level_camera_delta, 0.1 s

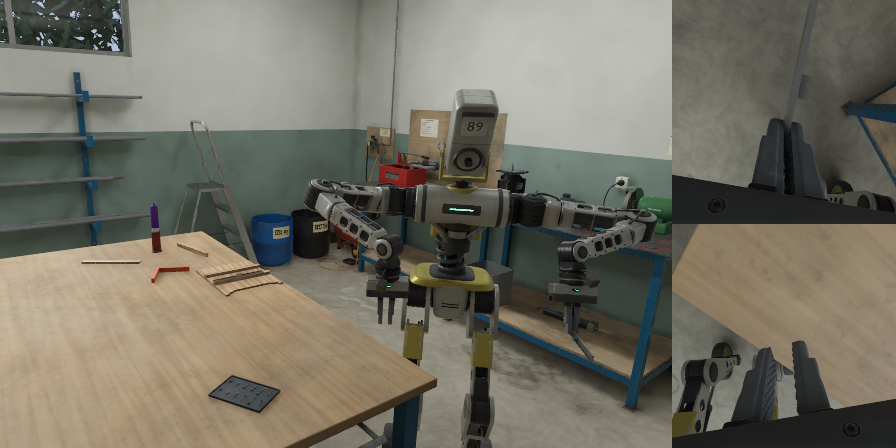R 151 578 1208, 0 100 0, -100 0 5, 16. L 651 578 1171, -4 94 -34, -99 0 12, 4. Base. Camera 708, 1 25 97, 100 -3 0

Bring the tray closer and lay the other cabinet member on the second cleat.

R501500500500500500500 L501500500500500500498 B546502564
